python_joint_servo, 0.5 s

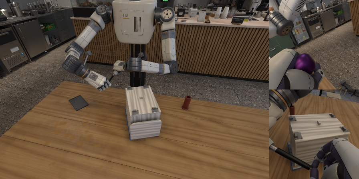R joints 50 28 -47 80 92 -85 -28, 516 -78 233, -43 12 -90, 28 96 0, 0, tips 17 41 106, 20 53 108, 6 45 63, -10 43 56, -22 42 51. L joints 26 13 -38 103 88 -94 -42, 329 -44 233, -43 -22 -87, 26 90 -36, 0, tips 37 -65 101, 20 -35 72, 5 -34 71, -9 -32 64, -22 -31 61. Torso joints 798. Base. Camera 1104 223 712, -77 -16 -62, -21 98 0
right.servo_j([0.864, 0.488, -0.813, 1.400, 1.608, -1.481, -0.493])
right.gripper.move(0.000)
right.move_thumb(0.017, 0.041, 0.106)
right.move_index(0.020, 0.053, 0.108)
right.move_middle(0.006, 0.045, 0.063)
right.move_ring(-0.010, 0.043, 0.056)
right.move_little(-0.022, 0.042, 0.051)
left.servo_j([0.458, 0.227, -0.666, 1.792, 1.541, -1.638, -0.735])
left.gripper.move(0.000)
left.move_thumb(0.037, -0.065, 0.101)
left.move_index(0.020, -0.035, 0.072)
left.move_middle(0.005, -0.034, 0.071)
left.move_ring(-0.009, -0.032, 0.064)
left.move_little(-0.022, -0.031, 0.061)
torso.move(0.798)
base.move(0.000, 0.000, 0.000)

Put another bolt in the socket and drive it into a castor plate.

right.servo_j([0.848, 0.499, -0.812, 1.440, 1.606, -1.473, -0.473])
right.move_thumb(0.020, 0.053, 0.098)
right.move_index(0.021, 0.043, 0.101)
right.move_little(-0.022, 0.042, 0.052)
left.servo_j([0.461, 0.227, -0.665, 1.790, 1.541, -1.638, -0.731])
left.move_thumb(0.034, -0.070, 0.098)
left.move_index(0.022, -0.043, 0.054)
left.move_middle(0.006, -0.045, 0.056)
left.move_ring(-0.010, -0.042, 0.055)
left.move_little(-0.023, -0.042, 0.049)
